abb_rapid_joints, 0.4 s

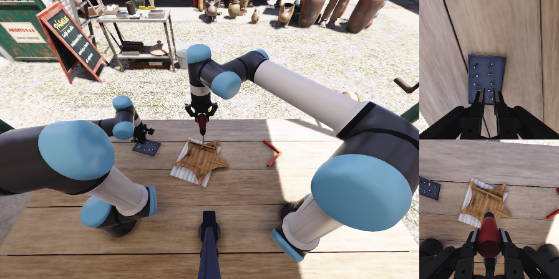R joints 38 9 84 92 90 35, 412 29 328, 0 0 -100, 5 -100 0, 34. L joints -13 -2 132 130 90 63, 463 378 95, 0 0 -100, -97 23 0, 14. Camera -87 -1 855, 59 0 -81, -1 -100 0
T_ROB_R: MoveAbsJ [38.4,8.7,83.6,92.1,90.2,35.3], vmax, fine, tool0;
T_ROB_R: g_MoveTo 34.4;
T_ROB_L: MoveAbsJ [-13.4,-2.4,132.5,130.2,90.1,63.3], vmax, fine, tool0;
T_ROB_L: g_MoveTo 14.5;

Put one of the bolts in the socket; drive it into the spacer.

T_ROB_R: MoveAbsJ [38.4,8.7,83.5,92.0,90.2,35.3], vmax, fine, tool0;
T_ROB_R: g_MoveTo 0.0;
T_ROB_L: MoveAbsJ [-12.9,-3.0,134.3,131.4,90.1,81.2], vmax, fine, tool0;
T_ROB_L: g_MoveTo 10.0;
